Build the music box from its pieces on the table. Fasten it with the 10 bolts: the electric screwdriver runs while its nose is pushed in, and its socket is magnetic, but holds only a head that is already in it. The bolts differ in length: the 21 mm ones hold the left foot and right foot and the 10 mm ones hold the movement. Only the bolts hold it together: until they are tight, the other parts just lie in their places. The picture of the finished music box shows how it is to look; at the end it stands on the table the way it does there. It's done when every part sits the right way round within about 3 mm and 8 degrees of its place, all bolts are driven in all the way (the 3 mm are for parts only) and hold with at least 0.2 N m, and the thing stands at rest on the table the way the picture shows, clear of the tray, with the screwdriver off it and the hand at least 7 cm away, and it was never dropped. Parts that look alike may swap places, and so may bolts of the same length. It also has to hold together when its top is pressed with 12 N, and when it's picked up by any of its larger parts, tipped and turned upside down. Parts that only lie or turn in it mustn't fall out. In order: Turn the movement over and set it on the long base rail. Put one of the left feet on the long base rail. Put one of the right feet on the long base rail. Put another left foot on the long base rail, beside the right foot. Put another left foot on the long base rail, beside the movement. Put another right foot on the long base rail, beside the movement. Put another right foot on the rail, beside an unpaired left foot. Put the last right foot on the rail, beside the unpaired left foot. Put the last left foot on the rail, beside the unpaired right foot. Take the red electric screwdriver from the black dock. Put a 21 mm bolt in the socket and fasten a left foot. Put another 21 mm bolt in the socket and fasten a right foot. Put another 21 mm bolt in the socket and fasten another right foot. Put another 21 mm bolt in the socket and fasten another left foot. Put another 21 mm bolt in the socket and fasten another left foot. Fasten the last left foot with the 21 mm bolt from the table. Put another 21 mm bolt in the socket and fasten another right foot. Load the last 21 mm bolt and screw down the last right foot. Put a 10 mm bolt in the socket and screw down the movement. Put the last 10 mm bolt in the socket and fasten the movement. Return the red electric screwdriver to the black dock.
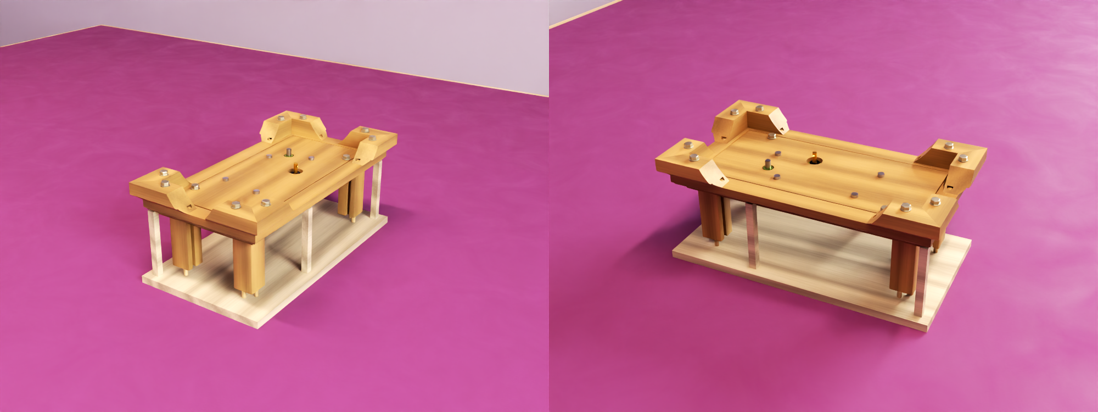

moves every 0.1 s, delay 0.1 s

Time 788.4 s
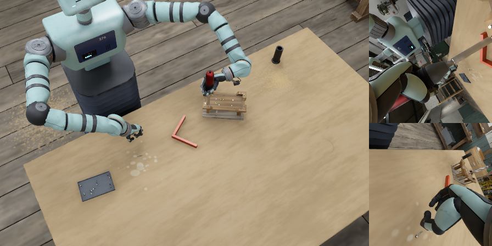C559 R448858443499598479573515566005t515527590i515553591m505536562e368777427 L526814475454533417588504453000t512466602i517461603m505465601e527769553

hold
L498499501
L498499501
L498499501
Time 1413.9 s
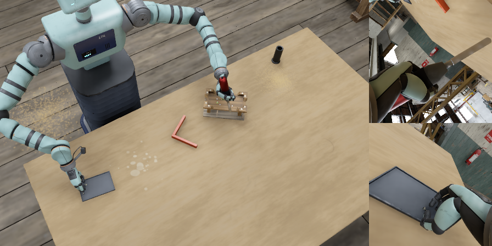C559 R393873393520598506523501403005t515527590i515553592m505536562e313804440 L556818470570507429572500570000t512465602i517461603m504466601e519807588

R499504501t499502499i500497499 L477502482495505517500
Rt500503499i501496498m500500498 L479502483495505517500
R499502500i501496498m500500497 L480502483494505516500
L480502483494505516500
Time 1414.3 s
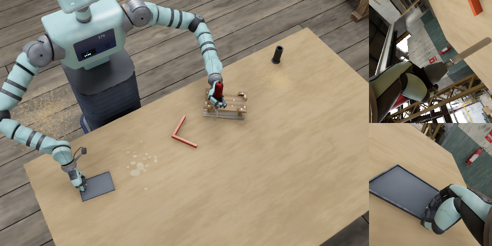C559 R393874394520598506523501403002t515529589i516550591m505536561e314805440 L546820462562518423573524564000t512465602i517461603m504466601e518812582

R499502500t500502500m500500497 L480501483495505517500
R499502500i500499500 L480501484495504517500
Ri500499500m500500497 L480502484495504516500
Rt500502501i500498500 L481502484495505516500
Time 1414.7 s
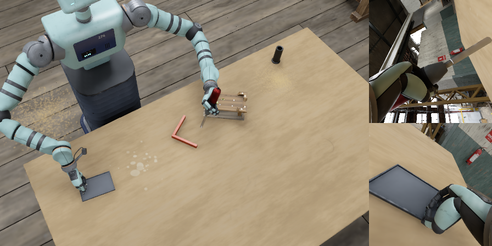C559 R394874394520598506523501403000t516531588i516548590m505536557e314806440 L538822454551525418567548556000t512465602i517461603m504466601e515820575

Rm500500498 L482502485495505516500
Rt499502500i500498500m500501498 L482501485495504517500
Rt499502500 L480501485495504517500
Ri500498500 L479501485495504516500
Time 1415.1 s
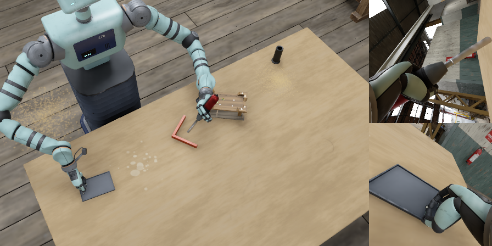C559 R394874394520598506523501403000t516532588i516546590m505537555e314806440 L530824447538530412556568547000t512465602i517461603m504466601e511827569

Rt499502500m500501499 L479501485495504516500
L478502485495505516500
R498499500t499502500i500498499 L478503484495505516500
R498497500 L479504483495504516500
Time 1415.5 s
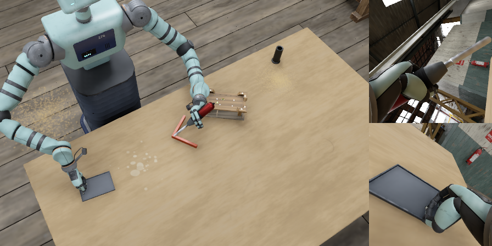C559 R394874394520598506523501403000t516533589i516545590m505538553e314806440 L520826440524530408540584538000t512465602i517461603m504466601e505835561

R499494500t500502500 L477503482494504516500
R499491501 L475502481494504516500
R499489502e500491497 L474503480495504516500
R499488502t500503499 L475505481496504515500
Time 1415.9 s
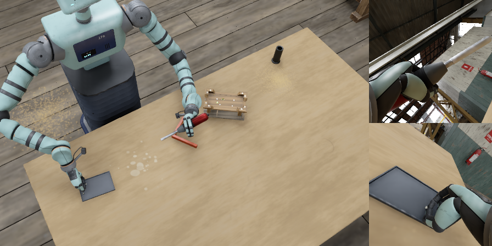C559 R393872393520598506523501403000t515534589i516545590m505538553e314804440 L509829431511526404519594528000t512465602i517461603m504466601e495841552

R500488501i500497499 L480504484497503511500
R500490501 L486502489498501507500
L493500496
hold
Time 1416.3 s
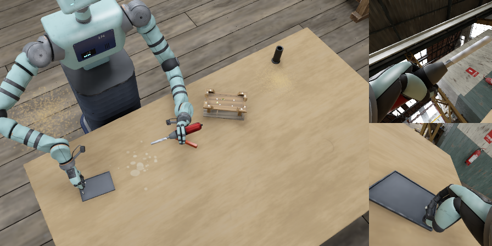C559 R393868393520598506523501403000t515534590i516545591m505538553e313801439 L501831424504522403506597522000t512465602i517461603m504466601e486845543

hold
L500497502501501500500
hold
hold
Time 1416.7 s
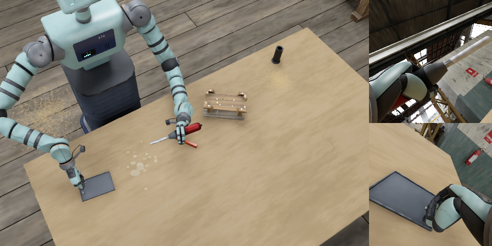C559 R393868393520598506523501403000t515534590i516545591m505538553e313801439 L501831424503523403506597523000t512465602i517461603m504466601e486845543

L500498501
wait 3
R501498502
R507495504t501503498
R515491508500499499500
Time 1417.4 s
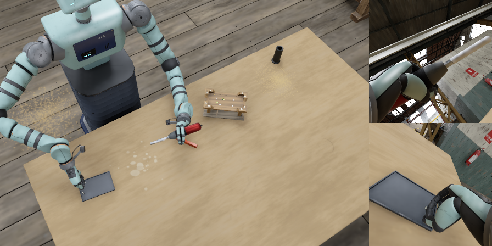C559 R393868394520598506523501403000t515534590i516545591m505538553e313801439 L501831424503523403506597523000t512465602i517461603m504466601e486844543

R526486513501499498500
R535482517501499497500
R540479520501498497500
R541478521501498497500
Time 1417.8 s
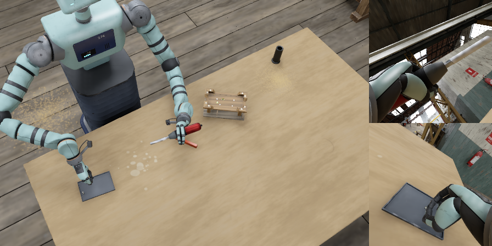C559 R404863398523597507524501403000t515534589i516545591m505538553e318803437 L501831424503523403506597523000t512465602i517461603m504466601e486844543

R541478522501498496500
R540478522501498495500
R539478521501498495500e530502492
R539479520501498495500
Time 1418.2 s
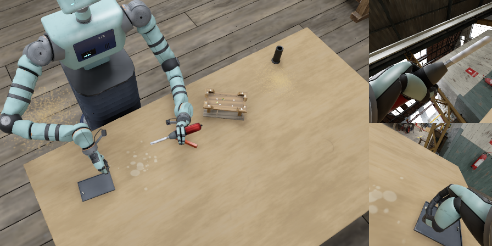C559 R423854407528595509527501404000t515534589i516545591m505538553e330806434 L501831424503523403506597523000t512465602i517461603m504466601e486844543

R540479520501498495500
R541478520501498495500
R541480519502497495500
R540482516501497496500
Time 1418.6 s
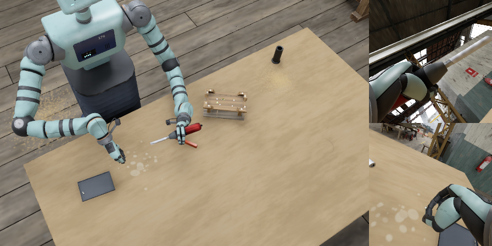C559 R441845415535593512530501405000t515534589i516545591m505538553e344807431 L501831424503523403506597523000t512465602i517461603m504466601e486845543

R535485513501498496500
R528489511
R520492509500500498500e521497501
R515494507
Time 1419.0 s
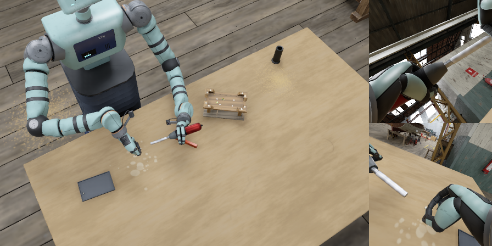C559 R458840421539591515533501406000t515534589i516545591m505538553e358807431 L502831424503523403506597523000t512465602i517461603m504466601e486845543

R512496506i500497499
R510496506
R505497504
R501498503t500504498
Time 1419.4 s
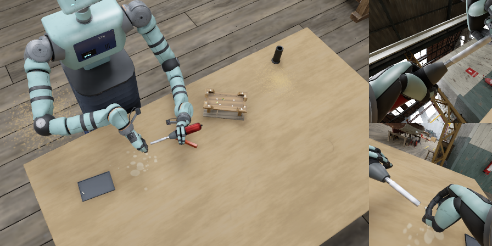C559 R464838423540591515533501406000t515534590i516545591m505538553e364806432 L501831424503523403506597523000t512465602i517461603m504466601e486845543

R499497501
hold
hold
Rt501504498
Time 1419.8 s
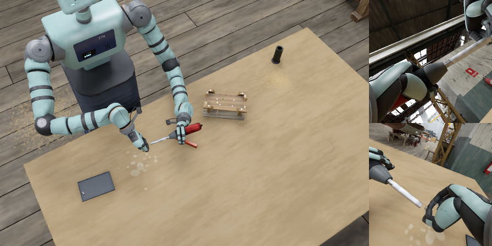C559 R464838424540591515533501406000t515534590i516545591m505538553e365806432 L501831424503523403506597523000t512465602i517461603m504466601e487845543

hold
hold
hold
hold
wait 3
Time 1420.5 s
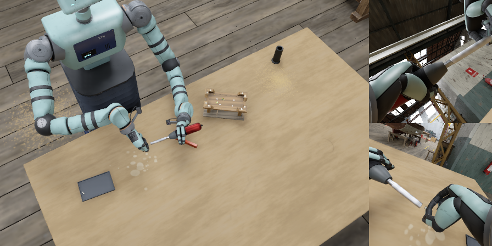C559 R464838424540591515533501406000t515534590i516545591m505538553e365806432 L501831424503523403506597523000t512465602i517461603m504466601e487845543

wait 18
L499498501502499500500
R499498502500500499500 L499498502505499501500
R499498502501501498500 L499499502509499502500
R499498502501501497500 L500500502512498503500
R499499502501501497500 L500500502514497505500
